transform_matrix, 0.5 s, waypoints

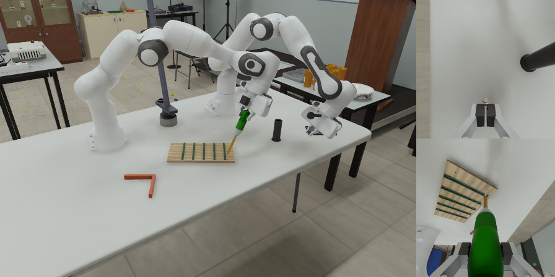R 500 136 210, -3 -45 -89, 100 -1 -3, 36. L 617 454 84, -22 -58 -79, -98 12 18, 2. Camera 1429 -676 786, -73 48 -49, 55 83 0
right matrix: -0.002 1.000 -0.030 0.500 0.891 -0.011 -0.455 0.136 -0.455 -0.027 -0.890 0.210; gripper: 0.036
left matrix: 0.012 -0.976 -0.219 0.617 -0.808 0.120 -0.578 0.454 0.590 0.183 -0.787 0.084; gripper: 0.002

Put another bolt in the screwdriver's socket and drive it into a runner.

right matrix: -0.004 1.000 -0.001 0.533 0.998 0.004 -0.058 0.152 -0.058 -0.001 -0.998 0.343; gripper: 0.000
left matrix: -0.009 -0.949 -0.315 0.612 -0.400 0.292 -0.869 0.292 0.917 0.118 -0.382 0.101; gripper: 0.005
